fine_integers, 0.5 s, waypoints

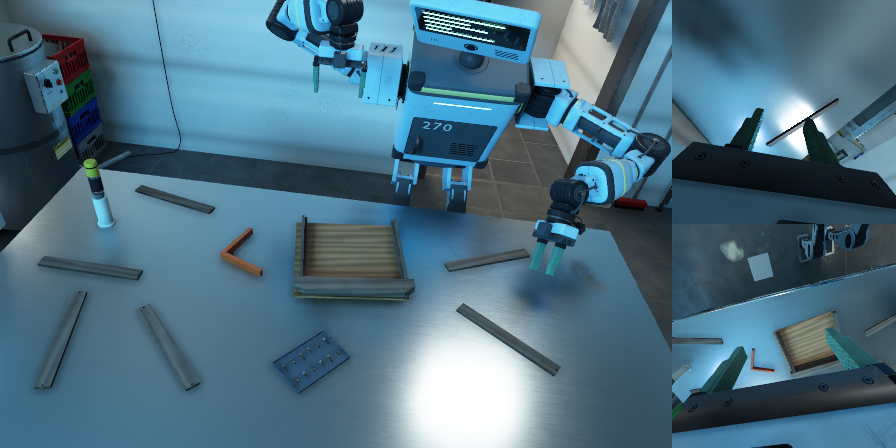R 310 -362 381, 0 0 -100, 0 100 0, 110. L 581 226 75, 59 -20 -78, 80 28 53, 56. Base. Camera 1578 -273 937, -78 -4 -63, -11 99 7
31036,-36195,38058,12,-31405,-32,11000,58071,22645,7544,15599,19426,2998,5590,0,0,0

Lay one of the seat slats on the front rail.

31028,-36200,38092,13,-31413,-34,11000,45397,24253,4198,16828,25518,423,5590,0,-1,0
